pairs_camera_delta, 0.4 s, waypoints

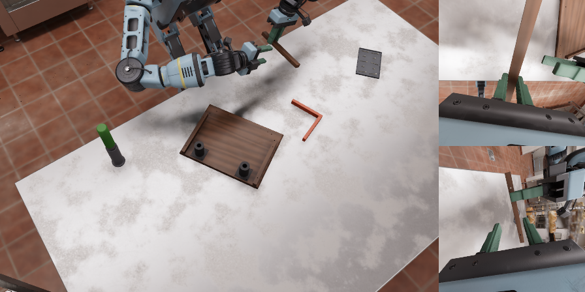R 168 -333 1355, 74 -30 60, 31 -64 -70, 46. L 202 -400 1403, -29 63 72, -76 31 -57, 18. Base. Camera 1961, 1 -48 -88

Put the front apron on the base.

R: position x=+8 y=-9 z=+1 rotation rx=+1.6 ry=+1.6 rz=+0.1 | L: position x=+0 y=+0 z=+0 grip=-18 | base forward=+0 left=+0 turn_left=+0.0
